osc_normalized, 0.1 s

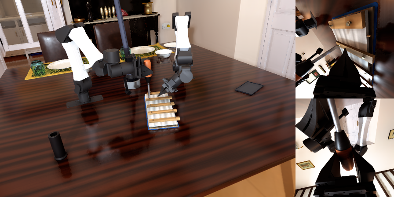R 258 20 174, -10 99 -1, -99 -10 0, 37. L 272 64 40, -21 -76 -61, 62 38 -68, 0. Camera 1188 -324 542, -84 29 -46, 36 93 -7

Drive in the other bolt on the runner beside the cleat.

[0.000, 0.000, 0.000, 0.000, 0.002, -0.002, 0.28, 0.000, 0.000, 0.000, 0.000, 0.000, 0.000, 0.99]
